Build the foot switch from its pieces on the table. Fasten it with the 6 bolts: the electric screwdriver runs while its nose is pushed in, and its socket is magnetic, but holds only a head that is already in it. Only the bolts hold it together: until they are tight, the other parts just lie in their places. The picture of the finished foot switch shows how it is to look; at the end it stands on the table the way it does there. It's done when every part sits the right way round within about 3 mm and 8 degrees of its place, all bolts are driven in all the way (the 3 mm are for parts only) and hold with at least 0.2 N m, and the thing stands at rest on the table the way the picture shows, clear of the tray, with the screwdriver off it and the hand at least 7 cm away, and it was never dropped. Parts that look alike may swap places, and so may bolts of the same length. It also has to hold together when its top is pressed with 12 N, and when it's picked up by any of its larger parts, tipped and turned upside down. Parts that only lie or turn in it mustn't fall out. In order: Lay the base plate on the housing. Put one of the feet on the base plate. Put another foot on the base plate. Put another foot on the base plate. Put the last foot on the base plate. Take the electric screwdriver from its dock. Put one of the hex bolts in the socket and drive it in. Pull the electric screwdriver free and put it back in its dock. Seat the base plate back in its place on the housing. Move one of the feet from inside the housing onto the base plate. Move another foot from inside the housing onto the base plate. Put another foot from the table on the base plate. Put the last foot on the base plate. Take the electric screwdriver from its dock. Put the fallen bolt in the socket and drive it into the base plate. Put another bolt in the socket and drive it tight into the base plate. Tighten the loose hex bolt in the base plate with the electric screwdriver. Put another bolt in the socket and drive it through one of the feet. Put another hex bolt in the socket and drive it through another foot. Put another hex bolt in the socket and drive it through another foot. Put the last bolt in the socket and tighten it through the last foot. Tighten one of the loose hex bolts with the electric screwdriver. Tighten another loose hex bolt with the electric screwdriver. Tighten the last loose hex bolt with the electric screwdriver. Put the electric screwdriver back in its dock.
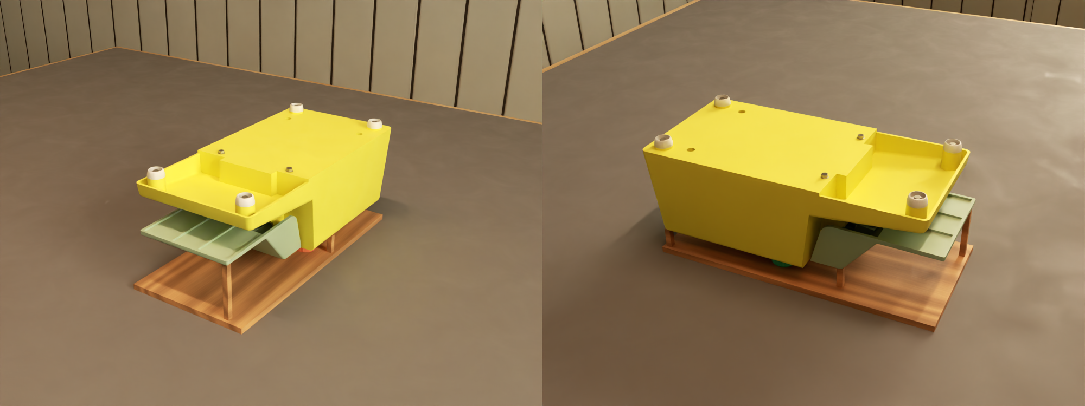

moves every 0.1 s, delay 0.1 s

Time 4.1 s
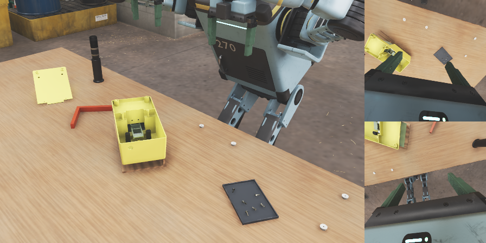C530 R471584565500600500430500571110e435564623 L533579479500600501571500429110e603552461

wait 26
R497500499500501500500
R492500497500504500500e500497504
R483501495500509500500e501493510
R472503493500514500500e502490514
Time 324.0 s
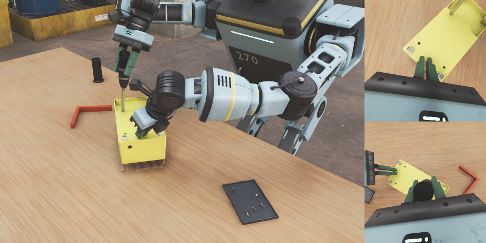C530 R457603497467586462420495559032e452581586 L472635462459582541571501570007e570599450

hold
hold
hold
hold
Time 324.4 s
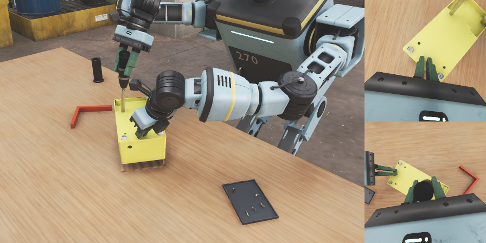C530 R457603497466586462420495560032e452581587 L472635462459582541571501570007e570599450

R502506500500499502500
hold
hold
hold
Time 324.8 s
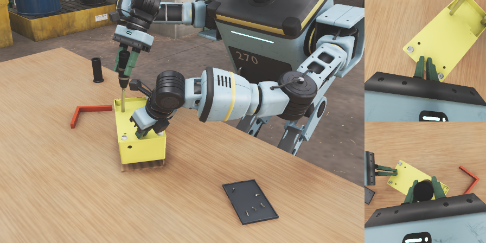C530 R457603497466586462420495560032e452581587 L472635462459582541571501570007e570599450

hold
hold
hold
hold
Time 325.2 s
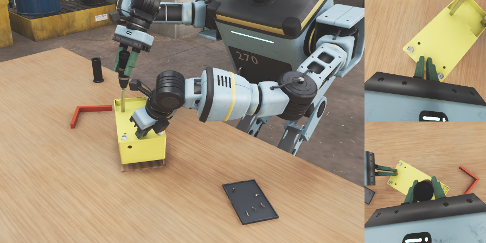C530 R457603497466586462420495560032e452581587 L472635462459582541571501570007e570599450

hold
hold
hold
hold
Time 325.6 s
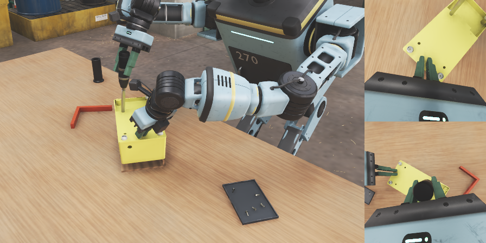C530 R457603497466586462420495560032e452581587 L472635462459582541571501570007e570599450

hold
hold
hold
hold
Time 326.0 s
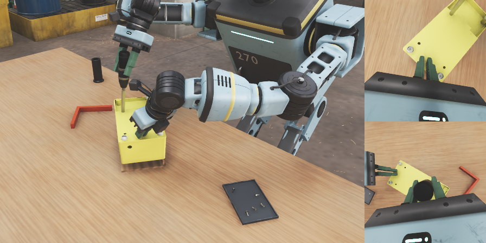C530 R457603497466586462420495560032e452581587 L472635462459582541571501570007e570599450

hold
hold
hold
hold
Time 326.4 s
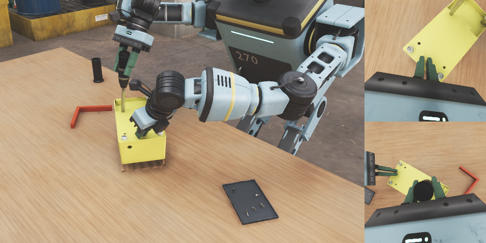C530 R457603497466586461420495560032e452581587 L472635462459582541571501570007e570599450

hold
hold
hold
hold
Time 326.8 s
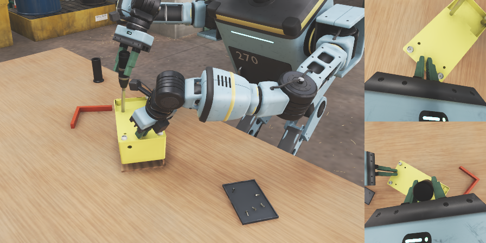C530 R457603497466586461420495560032e452581587 L472635462459582541571501570007e570599450

hold
hold
hold
hold
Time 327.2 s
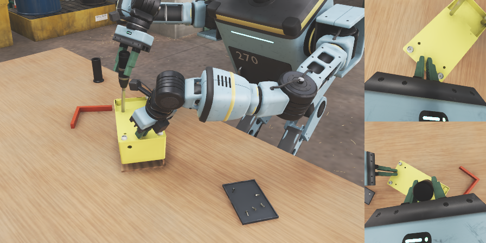C530 R457603497466586461420495560032e452581587 L472635462459582541571501570007e570599450

hold
hold
hold
hold
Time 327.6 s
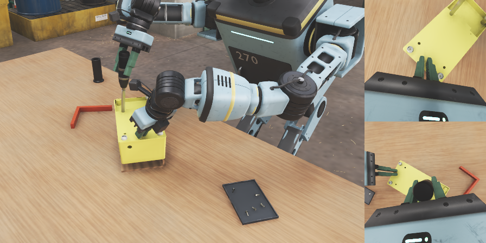C530 R457603497466586461420495560032e452581587 L472635462459582541571501570007e570599450

R503507500
R503509500
R503511501
R503512501
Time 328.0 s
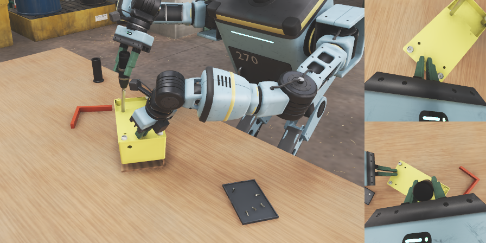C530 R457604497466586461420495560032e452581587 L472635462459582541571501570007e570599450

hold
hold
hold
hold
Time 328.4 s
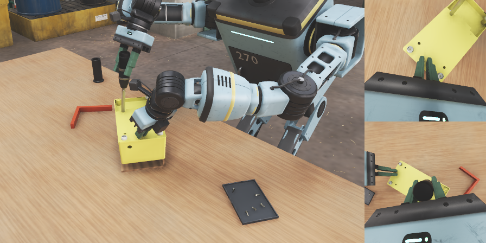C530 R457604497465585461420495560032e452581587 L472635462459582541571501570007e570599450

hold
hold
hold
R504513501502499501500
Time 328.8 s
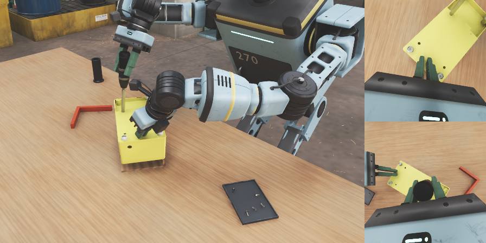C530 R457604497465585461420495560032e452581587 L472635462459582541571501570007e570599450

R505514502501499502500
R506515502
R506516502
R505516502502499501500
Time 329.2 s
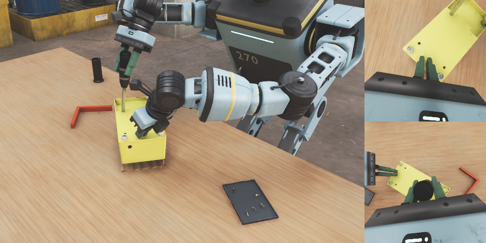C530 R457603497464584460420495560032e451581588 L472635462459582541572501570007e570599450

R505516502
L499524498
hold
hold
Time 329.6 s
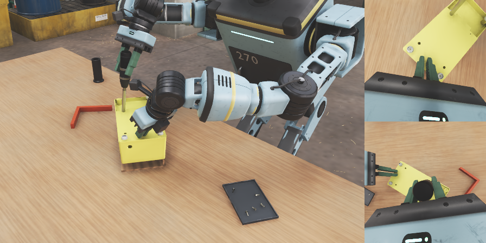C530 R457603497463584459420494560032e451581588 L472635462459582541572501570007e570599450

R505516502
R506517503502499501500
R507517504
R507518504502499501500
